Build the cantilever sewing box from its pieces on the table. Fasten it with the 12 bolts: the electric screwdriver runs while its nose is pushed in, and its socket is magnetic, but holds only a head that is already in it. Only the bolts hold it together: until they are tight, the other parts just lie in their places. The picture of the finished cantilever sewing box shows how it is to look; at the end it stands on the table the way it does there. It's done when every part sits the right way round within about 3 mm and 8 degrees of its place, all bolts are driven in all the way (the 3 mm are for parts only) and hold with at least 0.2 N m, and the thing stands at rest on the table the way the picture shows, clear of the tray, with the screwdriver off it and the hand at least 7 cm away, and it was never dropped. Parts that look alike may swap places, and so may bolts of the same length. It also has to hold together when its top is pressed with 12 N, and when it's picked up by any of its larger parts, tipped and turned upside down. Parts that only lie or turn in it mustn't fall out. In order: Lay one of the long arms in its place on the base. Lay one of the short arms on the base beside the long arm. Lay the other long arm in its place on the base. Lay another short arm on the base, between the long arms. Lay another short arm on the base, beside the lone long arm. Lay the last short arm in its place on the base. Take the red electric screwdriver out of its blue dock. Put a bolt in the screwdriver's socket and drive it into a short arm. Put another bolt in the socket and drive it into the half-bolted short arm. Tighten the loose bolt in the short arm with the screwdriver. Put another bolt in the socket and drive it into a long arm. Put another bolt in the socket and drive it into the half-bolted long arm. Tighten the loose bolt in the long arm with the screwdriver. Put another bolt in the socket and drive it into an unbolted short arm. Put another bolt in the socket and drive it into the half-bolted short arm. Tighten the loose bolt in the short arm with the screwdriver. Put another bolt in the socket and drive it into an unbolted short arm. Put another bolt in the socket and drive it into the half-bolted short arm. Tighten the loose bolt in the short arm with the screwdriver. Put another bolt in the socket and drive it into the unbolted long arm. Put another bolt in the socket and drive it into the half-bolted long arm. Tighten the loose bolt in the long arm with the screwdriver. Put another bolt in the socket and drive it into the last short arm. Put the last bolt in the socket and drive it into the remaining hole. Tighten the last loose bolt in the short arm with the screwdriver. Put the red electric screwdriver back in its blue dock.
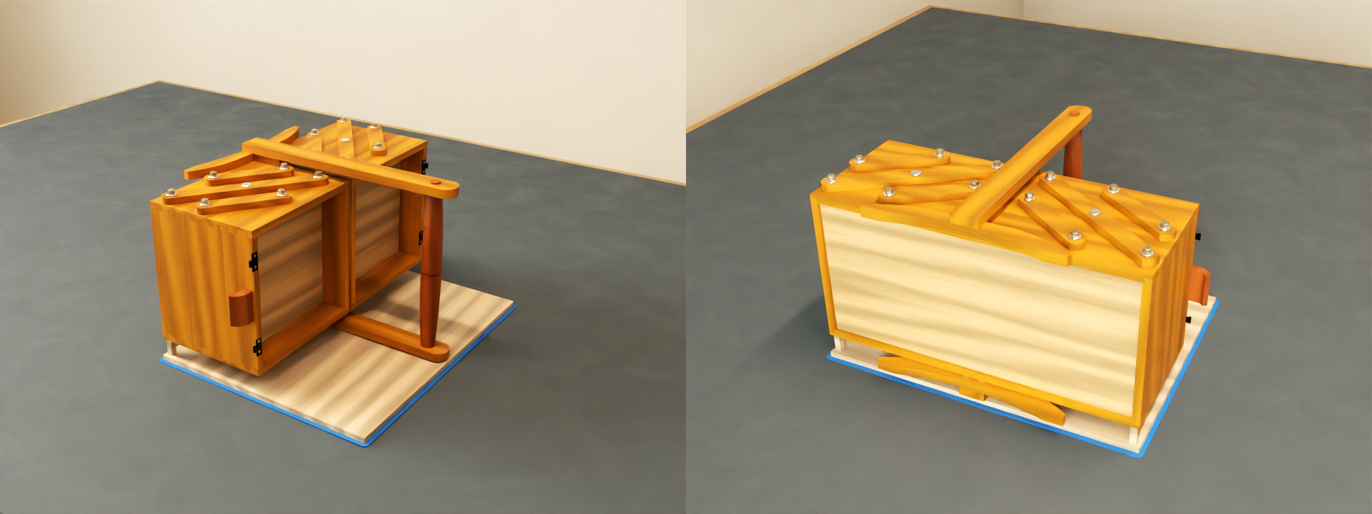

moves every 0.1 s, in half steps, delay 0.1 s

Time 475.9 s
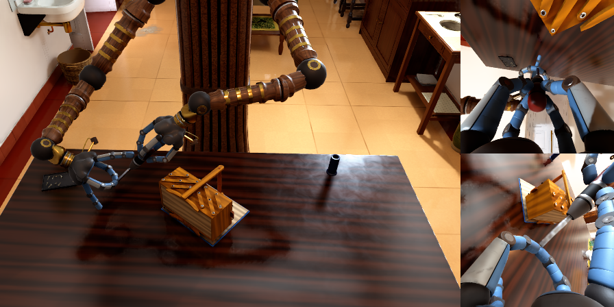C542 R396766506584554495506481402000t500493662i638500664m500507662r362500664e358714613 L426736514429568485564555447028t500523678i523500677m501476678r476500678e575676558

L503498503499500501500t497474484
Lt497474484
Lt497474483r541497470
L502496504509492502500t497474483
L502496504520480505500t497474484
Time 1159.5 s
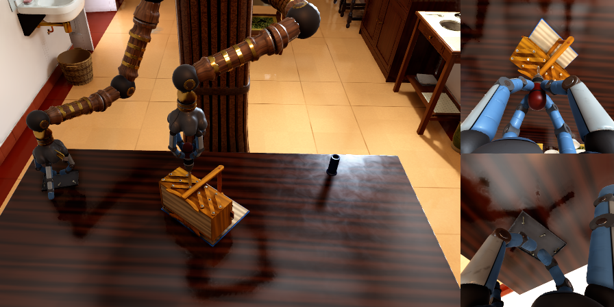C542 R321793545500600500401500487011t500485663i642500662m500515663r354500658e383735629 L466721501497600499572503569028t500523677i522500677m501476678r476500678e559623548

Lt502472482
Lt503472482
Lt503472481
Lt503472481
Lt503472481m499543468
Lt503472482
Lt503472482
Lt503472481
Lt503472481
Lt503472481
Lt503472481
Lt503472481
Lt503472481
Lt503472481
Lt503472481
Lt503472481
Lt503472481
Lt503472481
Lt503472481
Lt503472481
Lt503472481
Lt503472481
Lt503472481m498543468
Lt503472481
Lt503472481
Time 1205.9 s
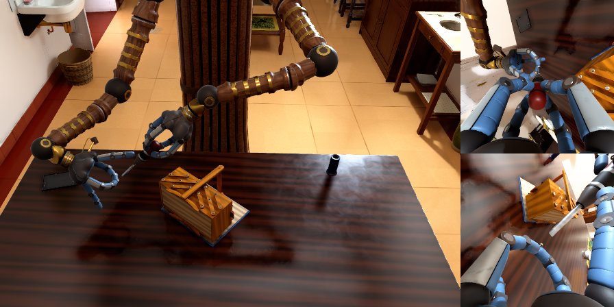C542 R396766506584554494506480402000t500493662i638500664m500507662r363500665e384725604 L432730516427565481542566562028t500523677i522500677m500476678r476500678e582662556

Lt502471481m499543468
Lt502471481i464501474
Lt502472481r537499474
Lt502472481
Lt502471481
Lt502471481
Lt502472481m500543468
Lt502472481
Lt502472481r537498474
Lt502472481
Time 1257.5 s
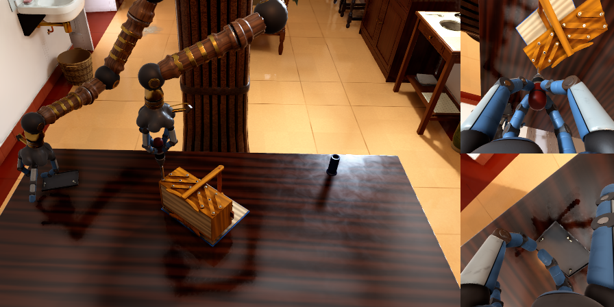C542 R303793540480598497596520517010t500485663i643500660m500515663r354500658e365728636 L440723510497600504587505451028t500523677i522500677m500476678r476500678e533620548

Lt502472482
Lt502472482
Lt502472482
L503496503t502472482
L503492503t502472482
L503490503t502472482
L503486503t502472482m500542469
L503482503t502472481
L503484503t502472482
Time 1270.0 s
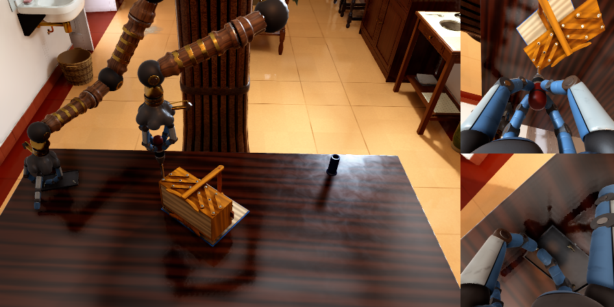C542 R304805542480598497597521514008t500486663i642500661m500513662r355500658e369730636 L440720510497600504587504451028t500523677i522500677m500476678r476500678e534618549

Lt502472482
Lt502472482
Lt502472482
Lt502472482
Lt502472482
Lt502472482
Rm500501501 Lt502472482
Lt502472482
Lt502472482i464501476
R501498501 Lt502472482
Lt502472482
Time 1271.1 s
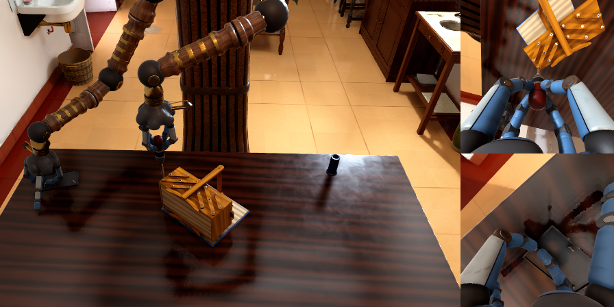C542 R304805543479598497597521514008t500486663i646500658m500514662r354500657e369730637 L440720510497600504587504451028t500523677i522500677m500476678r476500678e534618548

Rt500505500m500496501 Lt502472482
Lt502472482i464501475
R503496503t500505500m500495500 Lt502472482
Rm500498500 Lt502472482
R501498501t500502498i497500502m500497497r503500503 Lt502472482
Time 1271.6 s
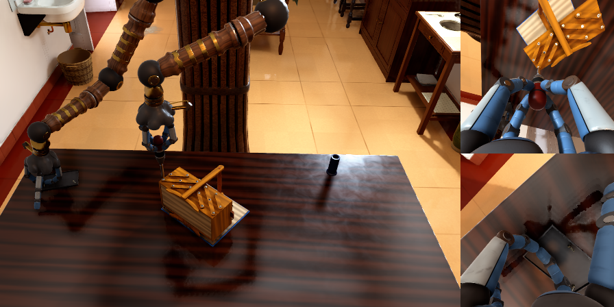C542 R304805542479598497597521514000t500491664i646500658m500510664r354500657e369730637 L440720510497600504587504451028t500523677i522500677m501476678r476500678e534618549

Ri495500505r507500506 Lt502472482
Rt500501498i492500506r507500506 Lt502472482
Ri492500506 Lt502472482
Ri493500505r505500504 Lt502472482
Ri495500504 Lt502472482
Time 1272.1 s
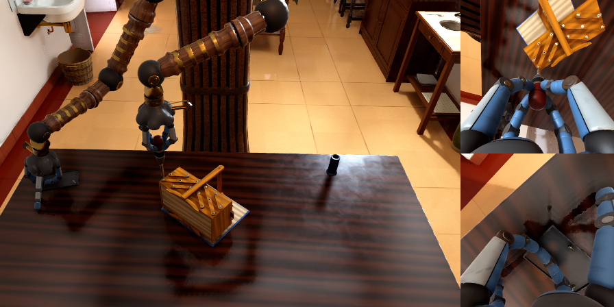C542 R304805542479598497597521514000t500490663i637500665m500510663r361500663e369730636 L440720510497600504587505451028t500523677i522500677m501476678r476500678e534618548

Ri496500503e515506484 Lt502472482
Rr502500501 Lt502472482
Lt502472482
Rr502500501 Lt502472482
Rr503500502 Lt502472482
R503496503 Lt502472482
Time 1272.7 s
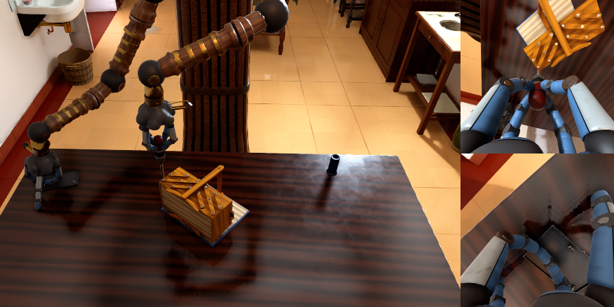C542 R304805542480598497597521514000t500490663i632500668m500510663r366500667e371731635 L440720510497600504587505451028t500523677i522500677m501476678r476500678e534618549

R512492505 Lt502472482
R520490508499500499500 Lt502472482
R526494507501500490500 Lt502472482
R527498506504500481500 Lt502472482
R524500506503500476500 Lt502472482
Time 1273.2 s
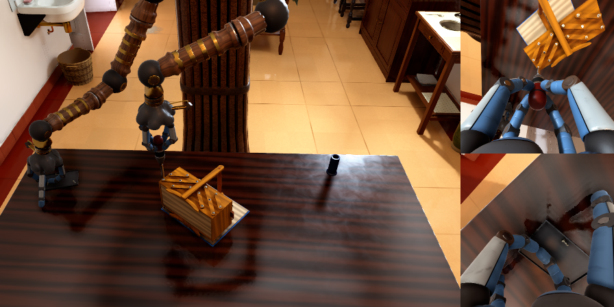C542 R308804543484599498598516514000t500490663i632500668m500510663r368500668e373732636 L440720510497600504587505451028t500523677i522500677m501476678r476500678e534618549

R526502507502500474500 Lt502472482
R520502505501500482500 Lt502472482
R514502505501500490500m500498499 Lt502472482i464500475
R509500505t500501500m500499500 Lt502472482
R506500503t500499500m500501500 Lt502472482
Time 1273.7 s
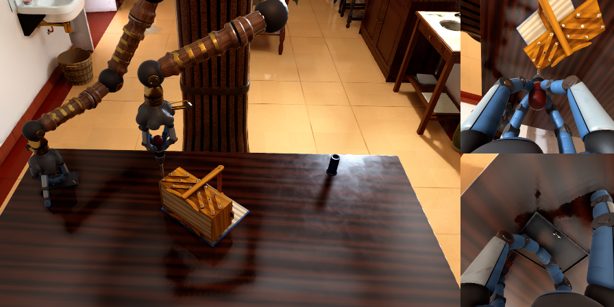C542 R314805545500600500599500515000t500490663i632499668m500510663r368500668e370730634 L440720510497600504587504451028t500523677i522500677m501476678r476500678e534618549

Rt500498500 Lt502472482
Rt500497500m500503500 Lt502472482
Rt500497500m500503500 Lt502472482
Rt500496500i501501499m500505500r498500499 Lt502472482
Ri506501495r493500495 Lt502472482
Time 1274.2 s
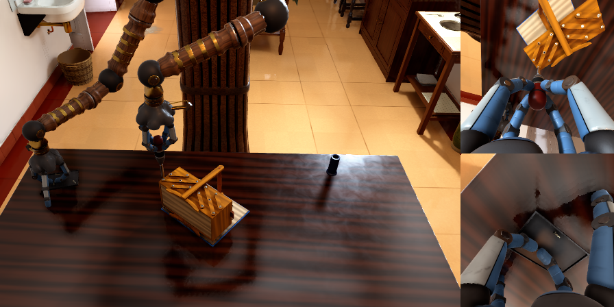C542 R314805544500600500599500515006t500487663i633499668m500513663r368500668e370730634 L440720510497600504587504451028t500523677i522500677m501476678r476500678e534619549

Rt500498500i510501493r489500491 Lt502472482
Rt500499500i512501490r489500491 Lt502472482
Ri507500494 Lt502472482
Lt502472482
Lt502472482
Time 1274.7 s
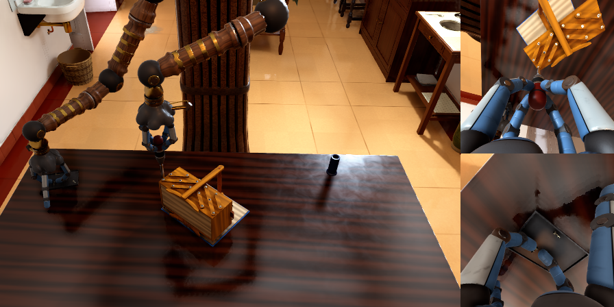C542 R314806544500600499599500515012t500484663i642500661m500516663r355500659e370730634 L440720510497600504587504451028t500523677i522500677m501476678r476500678e534618549

R503496497i503500497r499500499 Lt502472482
R504494490i503500497 Lt502472482
R504494487i503500497 Lt502472482
R504498490i506500495 Lt502472482
R503498494i507500494 Lt502472482
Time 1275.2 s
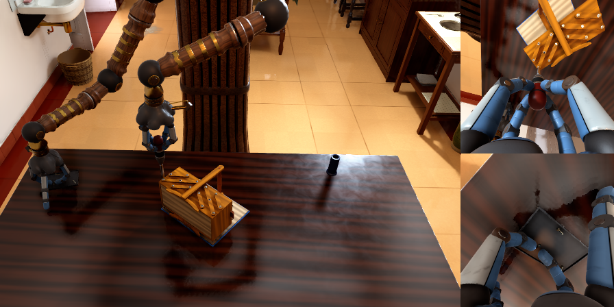C542 R314805542500600500599500514012t500484663i639500664m500516663r354500658e369729632 L440720510497600504587504451028t500523677i522500677m501476678r476500678e534618549

Ri505500496 Lt502472482
Ri503500497 Lt502472482
Lt502472482
Lt502472482
Lt502472482
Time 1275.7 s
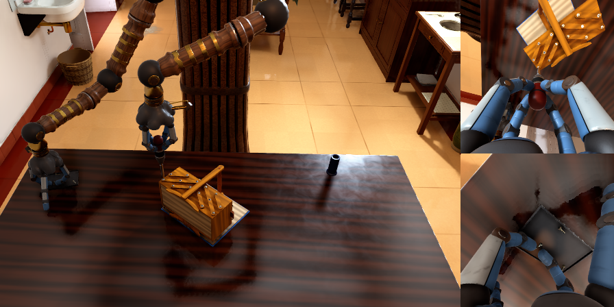C542 R314805541500600499599500514012t500484663i646500658m500516663r354500657e369729631 L440720510497600504587504451028t500523677i522500677m501476678r476500678e534618549

Lt502472482
Lt502472482
Lt502472482
Lt502472482
Lt502472482
Lt502472482
Lt502472482
Lt502472482
Lt502472482
Lt502472482
Lt502472482
Lt502472482
Lt502472482
Lt502472482r539501472
Lt502472482
Lt502472482
Lt502472482
Lt502472482
Lt502472482
R501498501 Lt502472482
R501500501 Lt502472482
R499502501 Lt502472482
R500502503 Lt502472482
Rt500499501 Lt502472482
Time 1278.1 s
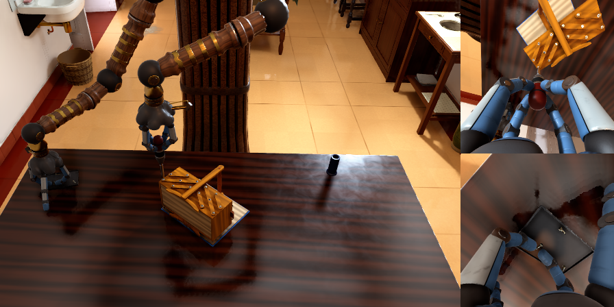C542 R314806541500600499599500514012t500485662i646500657m500516662r354500657e368729631 L440720510497600504587505451028t500523677i522500677m500476678r476500678e534618549

R503500503m500501501 Lt502472482
Rt500503501m500497501 Lt502472482
Rt500504501m500496501 Lt502472482
Rt500504501m500496501 Lt502472482
Rt500505500m500495500 Lt502472482
Rt500505500m500495500 Lt502472482
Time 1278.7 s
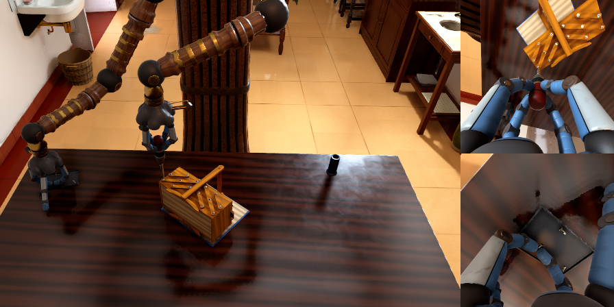C542 R314806541500600499599500514004t500489663i646500657m500512663r354500657e368729631 L440720510497600504587505451028t500523677i522500677m500476678r476500678e534619549

Rm500495500 Lt502472482
Rt500501500i499500501m500498499r501500501 Lt502472482
Rt500501499i494500505m500498498r506500505 Lt502472482r539500472
Ri493500506m500498498r507500506 Lt502472482
Ri492500506r508500506e509500484 Lt502472482
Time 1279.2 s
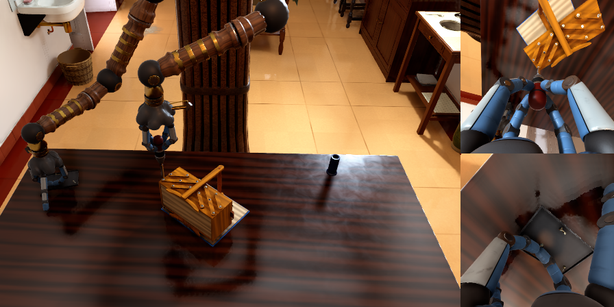C542 R314806541500600499599500514000t500493662i644500659m500508662r356500659e368729631 L440720510497600504587505451028t500523677i522500677m500476678r476500678e534619549

Ri492500506r507500506 Lt502472482
Ri493500505r507500505 Lt502472482
Lt502472482
Ri496500503r502500501 Lt502472482
Rr503500502 Lt502472482
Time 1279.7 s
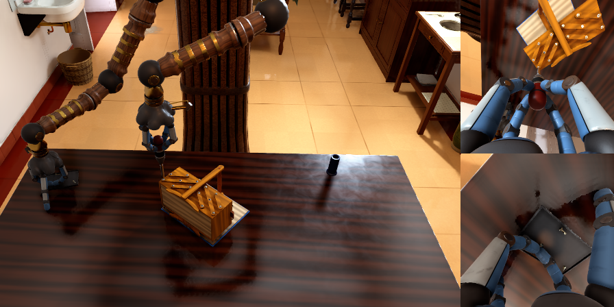C542 R314806541500600499599500515000t500493662i636500666m500508662r366500667e370729630 L440720510497600504587505451028t500523677i522500677m500476678r476500678e534618548

Lt502472482
Lt502472482
Lt502472482
Lt502472482
Lt502472482
Lt502472482
Lt502472482
Lt502472482
Lt502472482
Lt502472482
Lt502472482
Lt502472482
Lt502472482
Lt502472482
Lt502472482
Lt502472482
Lt502472482
Lt502472482i464501474
Lt502472482
Lt502472482
Lt502472482
Lt502472482
Lt502472482
Lt502472482
Lt502472482
Lt502472482
Lt502472482
Lt502472482
R503498503t500503497i497500502m500495496r502500501 L502494504t502472482
R503486503t500509493i496500503m500486489r503500502 L502484504499496501500t502472482
R507474501500502500500t500515487i494500504m500477479r506500504 L502476507497488506500t502472482
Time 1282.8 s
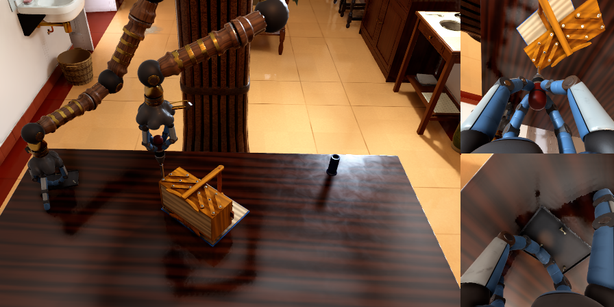C542 R314805541500600500599500515000t500493662i635500667m500508662r367500667e370729630 L440720511497600504587505451028t500523677i522500677m500476678r476500678e534618549

R521462495500508494500t500516485i492500505m500475476r508500505 L502484510498480514500t502472482e524488500
R538456486500516489500t500514487i493500504m500478480r508500505e497494483 L502498513498472520500t502472482
R557456477501524484500t500512490i494500503m500481484r506500503 L502508515498464523500t502472482
R570460469502534477500t500509492m500485487r502500501 L501510514500458527500t502472482
R577464467505540472500t500507494i501500500m500488491r498500499 L503514511503458530500t502472482r539501472
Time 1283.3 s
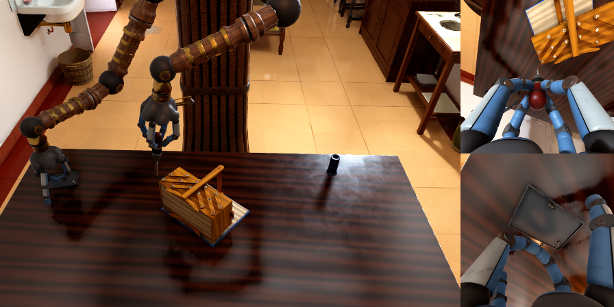C542 R324795537509600499600491499000t500494662i624500673m500507662r377500674e371729628 L438719513481598498595518475028t500523677i522500677m501476678r476500678e543614549

R575462466506542470500t500505496i505500498m500492494r495500497 L503512508504458531500t502472482
R575462466510544468500t500502498i507500496m500496497r493500496 L502512510507458531500t502472482e551514501
R574464467511544467500i507500495r491500495 L502512510508460532500t502472482
R570464469513542468500i507500495r492500495 L503512508508462532500t502472482m500542470
R567466472514542467500i506500496r494500496 L505514510511462532500t502472482e543520501
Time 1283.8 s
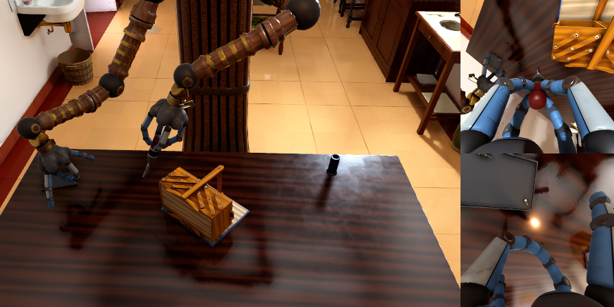C542 R345786527536593498584467458000t500493662i632500669m500507662r367500668e374728620 L437723514456589491588545514028t500523677i522500677m500476678r476500678e558616549

R565466471518540465500i505500497r496500497 L505514510515462533500t502472482i464500475
R565466471520540467500i503500498 L502514510515464533500t502472482
R567466472523538467500i501500499r498500498 L500516508514468532500t502472482e537544501
R570464472524536468500i503500497 L499512510515474531500t502472482
R572462469527534468500 L496510510515478528500t502472482
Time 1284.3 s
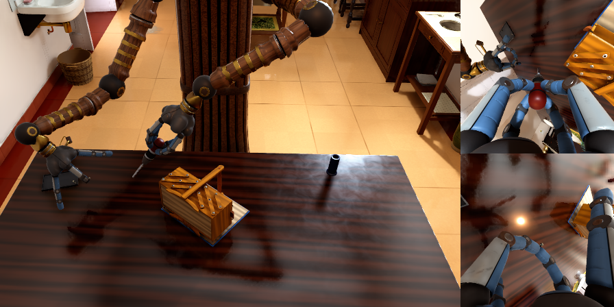C542 R364776519561579496549458424000t500493662i635500667m500507662r362500664e377725612 L436727516436575484562563547028t500523677i522500677m501476678r476500678e569622550

R575466469527532468500 L495510509512480522500t502472482e537586507
R572466469526528469500 L493506505509484519500t502472482
R570468472526524472500 L490502505508490515500t502472482
R563470474522520477500e509494478 L489500503t502472482
R556476478518516481500e500496489 L487498502500498503500t502472482
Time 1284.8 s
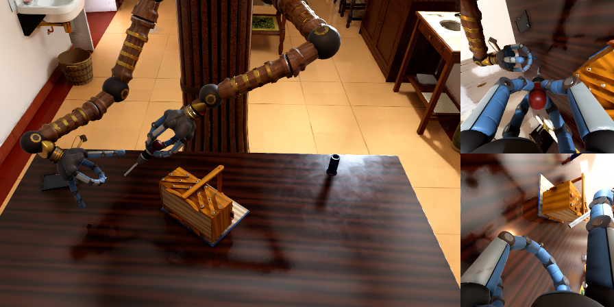C542 R384767510579561495516473405000t500493662i636500666m500507662r362500664e382723604 L433729516427565481543566562028t500523677i522500677m501476678r476500678e579642552

R546488485514512485500 Lt502472482
R541498491508508491500 Lt502472482
R532506497503502494500 L504498504499500501500t502472482
R524508500500500497500 Lt502472482
R511504502 Lt502472482
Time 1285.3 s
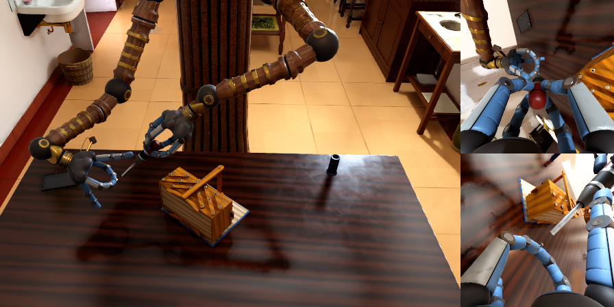C542 R395766506584554495506481402000t500493662i636500666m500507662r362500664e385724603 L432730516426565481542566562028t500523677i522500677m501476678r476500678e578645552

Lt502472482
Lt502472482
L502496504t502472482
Lt502472482
Lt502472482
Lt502472482
Lt502472482
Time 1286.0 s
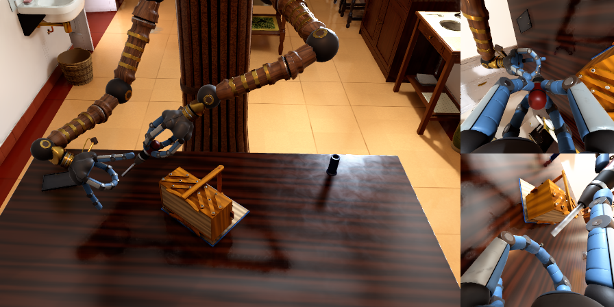C542 R396766506584554495506481402000t500493662i636500666m500507662r362500664e385725603 L432730516426565481542566562028t500523677i522500677m501476678r476500678e578645552

Lt502472482
Lt502472482
Lt502472482
Lt502472482
Lt502472482
Lt502472482
Lt502472482
Lt502472482
Lt502472482
Lt502472482
Lt502472482
Lt502472482m499542469
Lt502472482
Lt502472482
Lt502472482
Lt502472482
Lt502472482
Lt502472482
Lt502472482r539500472
Lt502472482
Lt502472482
Lt502472482
Lt502472482
Lt502472482
Lt502472482
Lt502472482
Lt502472482
Lt502472482
Lt502472482
Lt502472482
Lt502472482
Lt502472482
L502498504t502472482
L496504502t502472482
L492510500t502472482
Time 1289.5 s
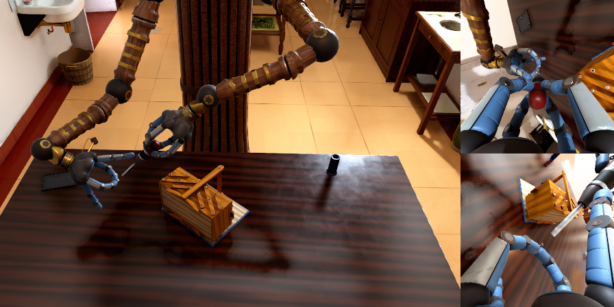C542 R396766506584554495506481402000t500493662i636500666m500507662r362500664e385725603 L432730516426565481542566562028t500523677i522500677m500476678r476500678e578645552

L487512502t502472482
L489510503t502472482
L492508500t502472482
R503496503 L494504500t502472482
Lt502472482
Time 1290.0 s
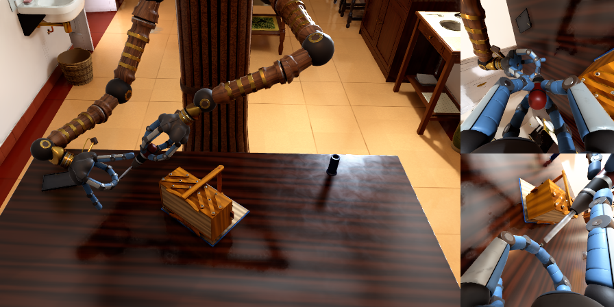C542 R396766506584554495506481402000t500493662i636500666m500507662r362500664e385725603 L428733515426565481542566562028t500523677i522500677m500476678r476500678e575649551

L502498504t502472482
Lt502472482
Lt502472482
Lt502472482
Lt502472482
Lt502472482
Lt502472482
Lt502472482
Lt502472482
Lt502472482
Lt502472482
Lt502472482
Lt502472482i464501474
Lt502472482
Lt502472482
Lt502472482
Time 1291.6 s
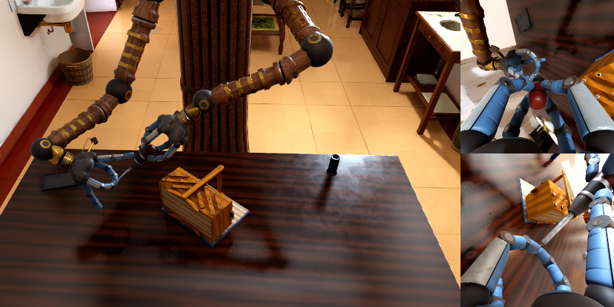C542 R396766506584554495506481402000t500493662i636500666m500507662r362500664e385725603 L428734515426565481542566562028t500523677i522500677m500476678r476500678e574649551

Lt502472482
Lt502472482
Lt502472482
Lt502472482
Lt501472482
Lt501472482
Lt501472482
Lt501472482
Lt501472482
Lt501472482
Lt501472482
Lt501472482
Lt501472482
Lt501472482
Lt501472482
Lt501472482
Lt501472482
Lt501472482
Lt501472482
Lt501472482
Lt501472482
Lt501472482
Lt501472482
Lt501472482
Lt501472482
L500500503t501472482
L499500501t501472482
L499500501t501472482
L500498503496504502500t501472482i464501475m500542470
L502498504486512498500t501472482e483470492
L503498503477520495500t501472482
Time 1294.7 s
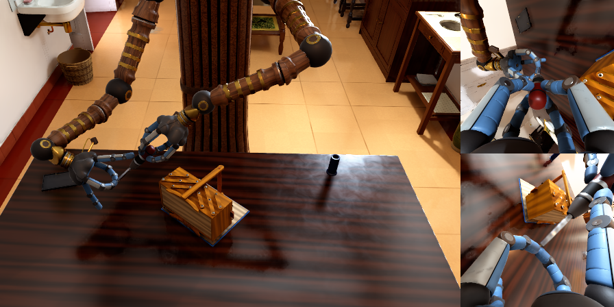C542 R396766506584554495506481402000t500493662i636500666m500507662r362500664e385725603 L427735515426565481543567560028t500523677i522500677m501476678r476500678e573649551

L503498503474524495500t501472482
L503496503474526495500t501472482
L503496503476526494500t501472482
L501496501474524493500t501472482
Rm501497498 L502498504473524494500t501472482
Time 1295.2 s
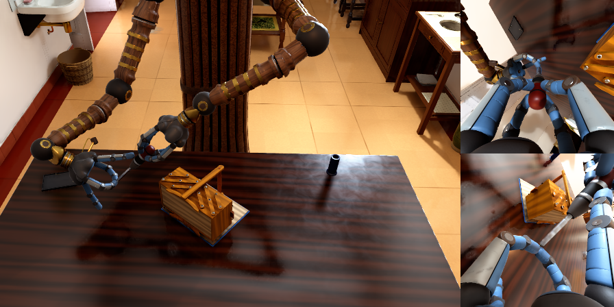C542 R396766506584554495506481402000t500493662i636500666m500507662r362500664e385725603 L427735515425564483557575533028t500523677i522500677m501476678r476500678e568637549

L503498503474524495500t501472482
L503498503476524494500t501472482
L502498504474524493500t501472482m499542469
Rt500503498i505500496m501496497r501500501 L500498503473524494500t502472482
Rm501495497 L501498501474524495500t502472482
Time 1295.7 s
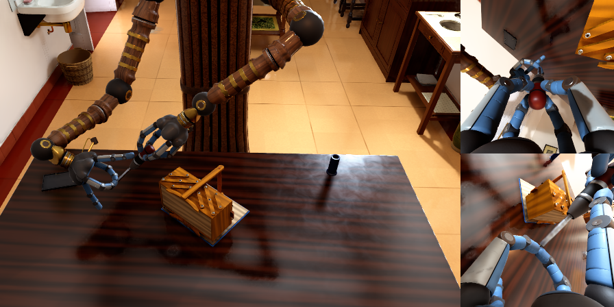C542 R396766506584554495506481402000t500493662i636500666m500507662r362500664e385725603 L427735515426565484566575499028t500523677i522500677m501476678r476499678e562628548

R503496503m501497498 L503498503476526494500t502472482
L503498503476526494500t502472482r539501472
L500496503474524495500t502472482i464500474
Rm501496497 L503496503474524495500t502472482
L503496503474524495500t502472482
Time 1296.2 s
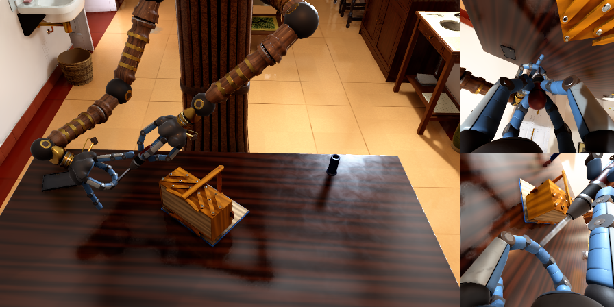C542 R396766507584554495506481402000t500493662i639500664m500507662r362500665e385725604 L427735514426566486566567465028t500523677i522500677m501476678r476500678e557623548

Rt500504497i502500498m500494496r501500501 L501496501477522495500t502472482
Rt500503498m500496498r501500500 L503498503487512496500t502472482
Rr500500499 Lt502472482
Ri504500497m500496497r499500499 Lt502472482
Rt500503497i505500496 Lt502472482
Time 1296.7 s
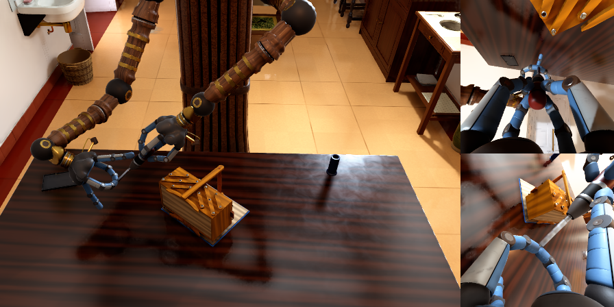C542 R396766507584554495506481402000t500493663i637500666m500507663r364500665e385725604 L427735514427567487562557446028t500523677i522500677m501476678r476500678e555620548

Lt502472482
Lt502472482
Lt502472482
Lt502472482
Lt502472482
Lt502472482
Lt502472482
Lt502472482
Rm500497497 Lt502472482
Lt502472482
Lt502472482
Lt502472482
Lt502472482
Lt502472482
Lt502472482
L502498504509492502500t502472482
L500498503517484505500t502472482
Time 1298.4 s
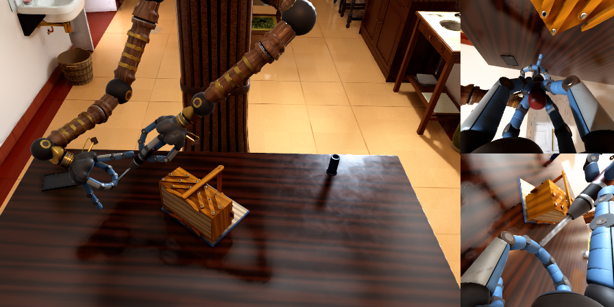C542 R396766507584554495506481402000t500493662i640500663m500507662r362500664e385725604 L427735514427567487562557446028t500523677i522500677m501476678r476500678e555620548

L500498503521478506500t502472483i464500475m498542470
L502498504524476506500t502472482
L503500506526476507500t502472482
Rm500495497 L502498504526476507500t502472482
Rt500504497i501500499 L502498504526476507500t502472482
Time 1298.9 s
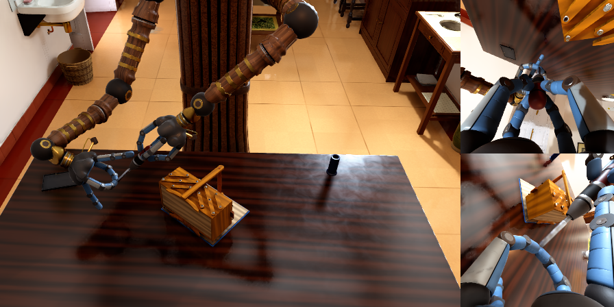C542 R396766507584554495506481402000t500493662i640500663m500508662r362500664e385725604 L427735514426566486567569473028t500523678i522500677m500476678r476500678e557623548

Rm501494496r501500501 L502498504523476508500t502472482
Rt500505496i499500500m501493495r502500502 L502498504519482506500t502472482
R503498503m501494495 L503498503513488504500t502472482m499542469
Rt500502498m500497498r501500500 L502496504506494503500t502472482
Rt500499500i504500497m500501500r499500499 L502498504t502472482
